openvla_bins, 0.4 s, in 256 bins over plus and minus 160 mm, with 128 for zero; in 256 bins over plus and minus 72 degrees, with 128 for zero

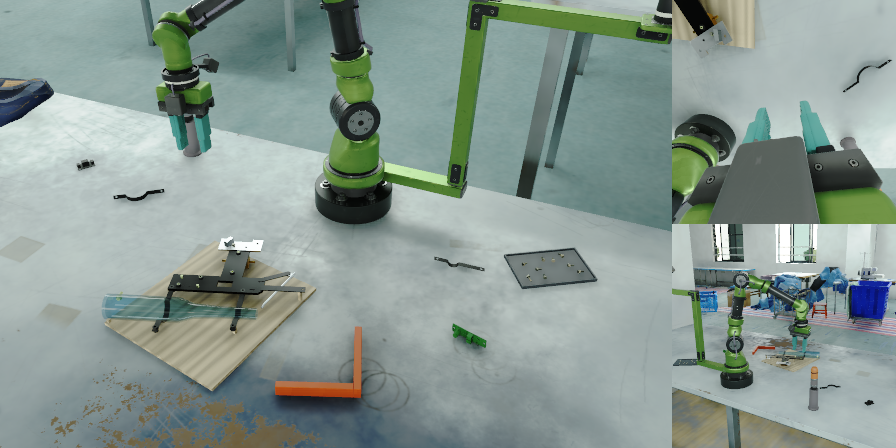R -283 -161 1236, 5 84 54, -95 -13 28, 41. Camera 787, 0 -80 -60

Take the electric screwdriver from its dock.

106 73 165 134 168 168 144
